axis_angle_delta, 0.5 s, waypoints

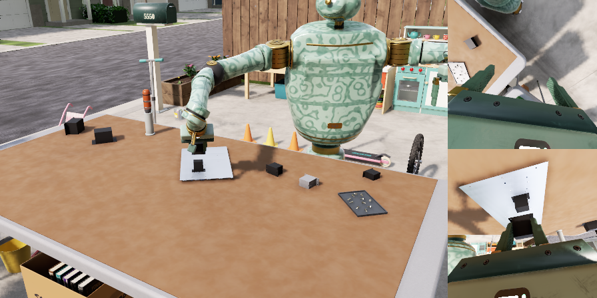R 425 -538 114, -60 -7 -80, 12 -99 -1, 35. L 415 328 271, 0 0 -100, 0 100 0, 110. Base. Camera 1806 -358 662, -93 -6 -37, -5 100 -3

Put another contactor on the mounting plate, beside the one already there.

right position: 0.5 -0.5 -3.5; rotation: -0.96 0.02 -0.27 0.4; gripper: 0.0
left position: 0.0 0.0 0.0; rotation: -0.70 0.69 0.19 0.1
base: 0.0 0.0 0.0
